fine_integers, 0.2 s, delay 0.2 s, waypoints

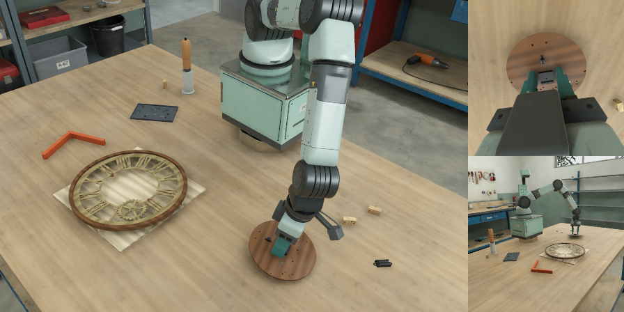R 344 338 37, 6 -21 -98, -94 -33 1, 40. Camera 889 697 791, -57 -54 -62, -70 71 2
34429,33785,3724,24437,-17332,2599,3991

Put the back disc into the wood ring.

34430,33784,3724,24323,-17486,2546,0
